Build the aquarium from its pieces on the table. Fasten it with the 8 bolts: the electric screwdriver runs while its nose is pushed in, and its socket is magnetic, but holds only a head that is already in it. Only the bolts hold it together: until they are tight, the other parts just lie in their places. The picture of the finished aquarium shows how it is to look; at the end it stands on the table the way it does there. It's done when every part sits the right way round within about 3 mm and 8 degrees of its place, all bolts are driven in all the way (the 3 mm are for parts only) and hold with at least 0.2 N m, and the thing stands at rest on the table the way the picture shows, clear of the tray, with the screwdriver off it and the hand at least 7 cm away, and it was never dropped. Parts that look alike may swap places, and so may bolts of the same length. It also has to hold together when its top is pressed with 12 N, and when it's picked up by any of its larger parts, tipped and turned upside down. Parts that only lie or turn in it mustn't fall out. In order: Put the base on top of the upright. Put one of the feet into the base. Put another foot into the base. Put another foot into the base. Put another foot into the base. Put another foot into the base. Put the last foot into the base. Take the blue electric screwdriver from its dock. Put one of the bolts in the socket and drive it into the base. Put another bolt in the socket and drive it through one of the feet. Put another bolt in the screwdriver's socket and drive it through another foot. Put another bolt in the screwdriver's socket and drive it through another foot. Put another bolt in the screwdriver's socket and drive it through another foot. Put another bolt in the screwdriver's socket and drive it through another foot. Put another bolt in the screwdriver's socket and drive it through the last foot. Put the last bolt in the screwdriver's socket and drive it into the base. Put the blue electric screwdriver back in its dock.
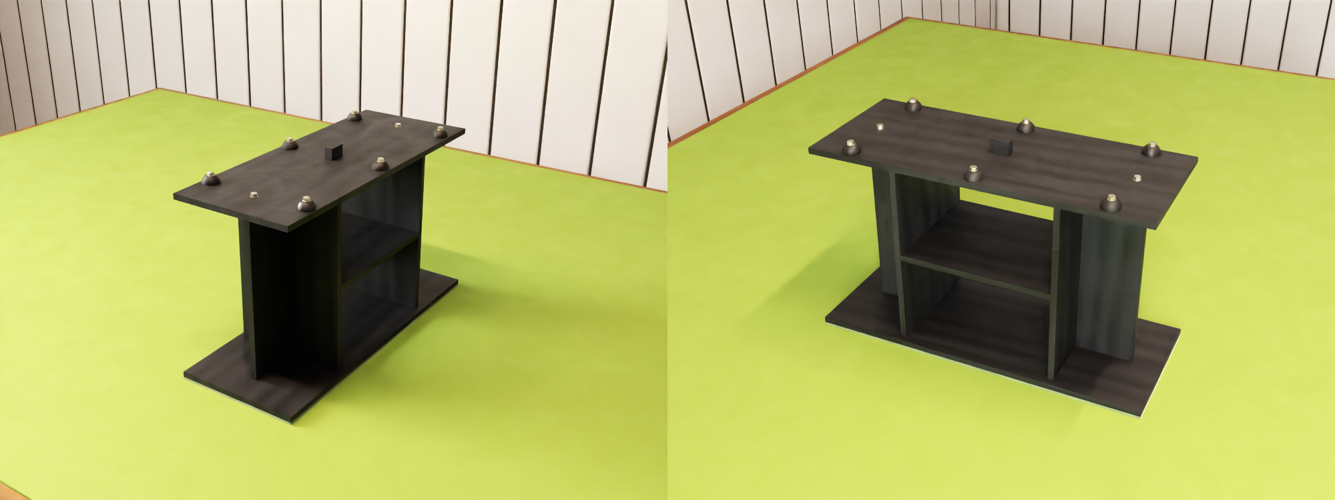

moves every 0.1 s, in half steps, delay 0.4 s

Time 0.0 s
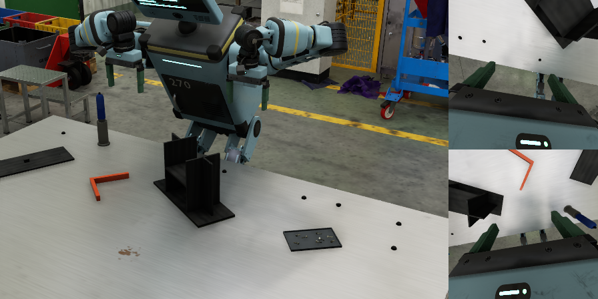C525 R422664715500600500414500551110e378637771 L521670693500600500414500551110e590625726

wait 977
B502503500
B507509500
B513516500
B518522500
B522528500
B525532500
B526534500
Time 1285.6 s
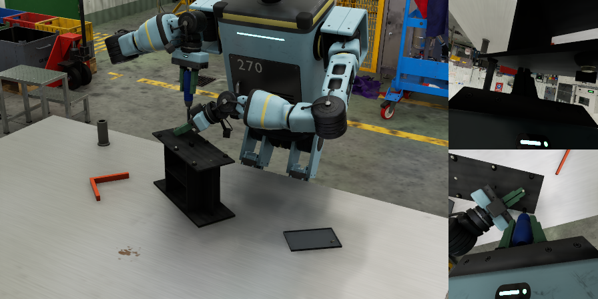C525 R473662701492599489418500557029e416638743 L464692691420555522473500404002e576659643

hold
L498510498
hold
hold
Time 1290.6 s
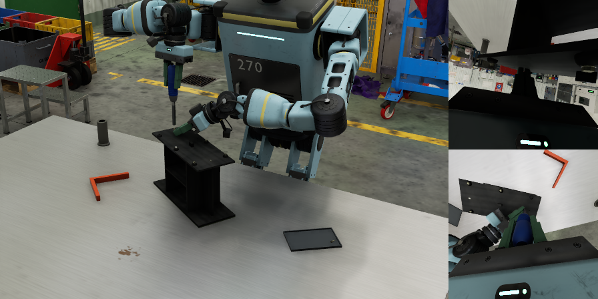C525 R462653690492599489418500557029e413617749 L464692691420555522473500404002e576657642

hold
Re500528490
Re502550481
Re506556480
Re510552480
Re511548482 L500510498
hold
Re503514495
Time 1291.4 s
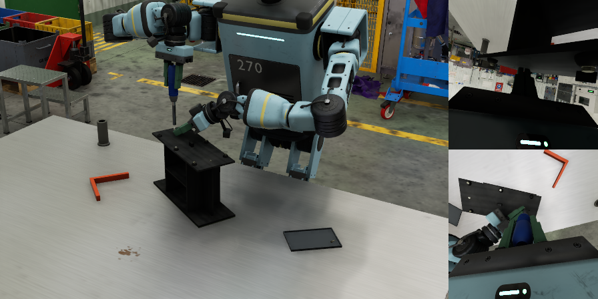C525 R462653690492599489418500557029e414626746 L464692691419555522473500404002e576658642

R498500500
hold
hold
L500512498
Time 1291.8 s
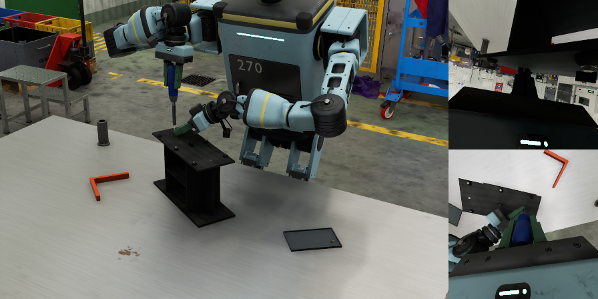C525 R462653690492599489418500557029e416633743 L464692691420555522473500404002e576657642

hold
hold
hold
hold
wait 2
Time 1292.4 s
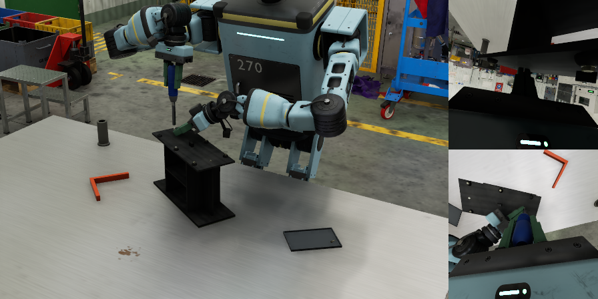C525 R462653690492599489418500557029e416633743 L464692691420555522473500404002e576657642

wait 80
R500500500500504500500
R500504500500518500500
R500506500500530500500
R500508500500536500500 L500510498
R500508500500534500500
R500506500500522500500
R498504500
hold
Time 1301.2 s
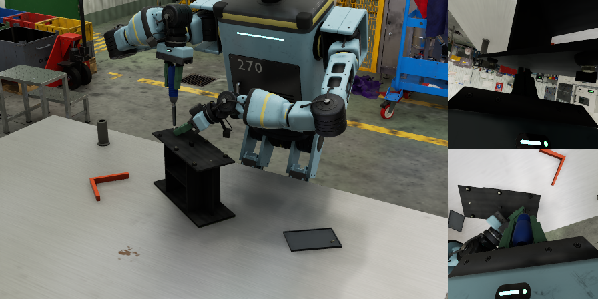C525 R462654690491599490426500567029e416633743 L464692691420555522473500404002e576657642

hold
R500500498
R500502498
hold
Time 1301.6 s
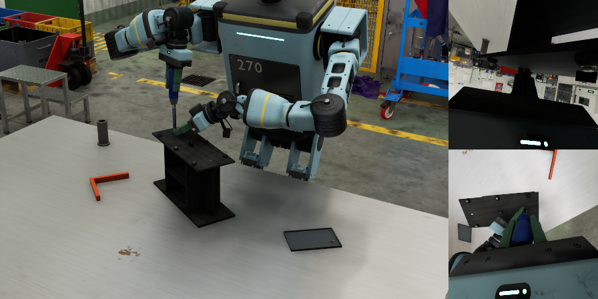C525 R462656690489599492438500578029e416634742 L464692691420555522473500404002e576657642

R500502500
R500502500
hold
hold
R500500500
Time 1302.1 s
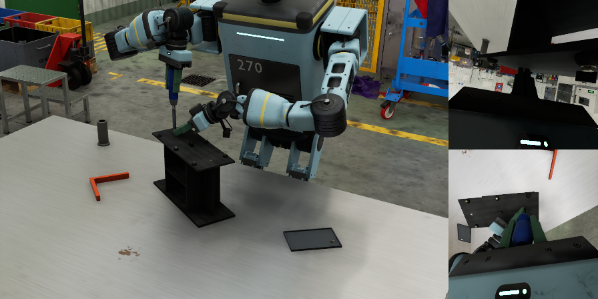C525 R462656690489599492438500578029e416634742 L464692691420555522473500404002e576657642

hold
hold
hold
hold
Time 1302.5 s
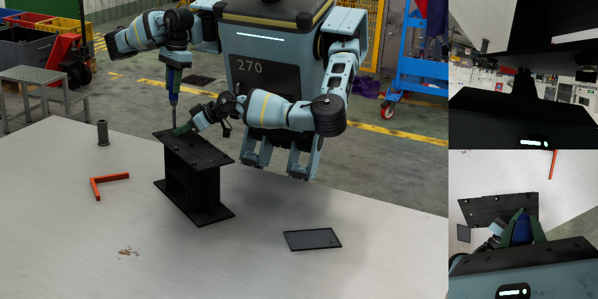C525 R462657690489599492438500578029e416634742 L464692691420555522473500404002e576657642

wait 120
L500508498
L500502498
L500500498
hold
L500500498500500500514
L500500500500500500508
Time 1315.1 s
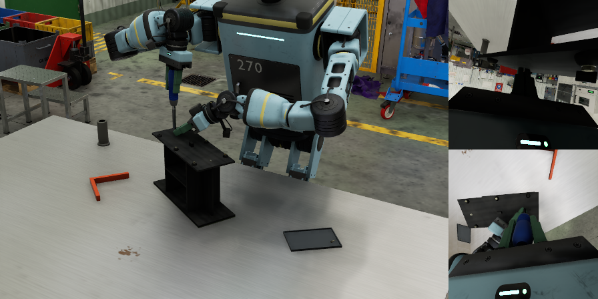C525 R462657690489599492438500578029e416634742 L464692691420556522473500404002e576657642

hold
hold
hold
hold
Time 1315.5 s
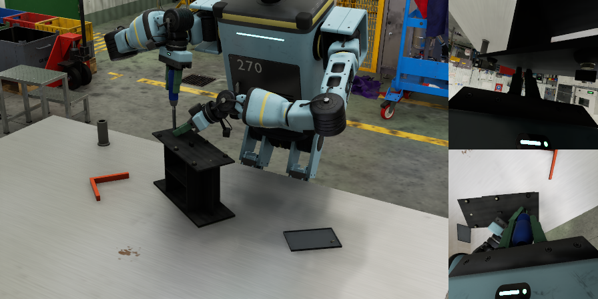C525 R462657690489599492437500578029e416634742 L463692690420556522473500404015e575656642

R500492500e496484503 L508494498
R500480500e495466505 L523482493
R489472498e492456512 L545474479499496496500
R470472494e486456523 L569472460498488488500
R458482492e486464531 L585482444496480478500
